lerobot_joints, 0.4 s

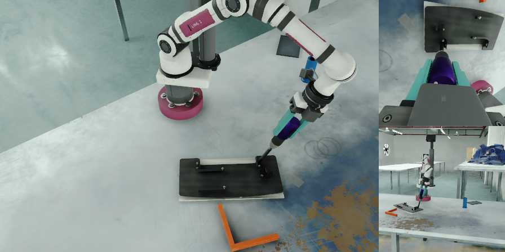R joints -66 44 72 -42 98 27, 219 365 164, 6 -35 -94, 20 -92 35, 37. Camera 812 264 857, -63 -18 -76, -21 98 -6
{"j1.pos": -65.7, "j2.pos": 43.7, "j3.pos": 72.2, "j4.pos": -41.9, "j5.pos": 98.1, "j6.pos": 27.3, "grip.pos": 46}

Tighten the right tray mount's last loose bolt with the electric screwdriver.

{"j1.pos": -66.1, "j2.pos": 45.3, "j3.pos": 69.6, "j4.pos": -43.0, "j5.pos": 100.3, "j6.pos": 26.2, "grip.pos": 0}
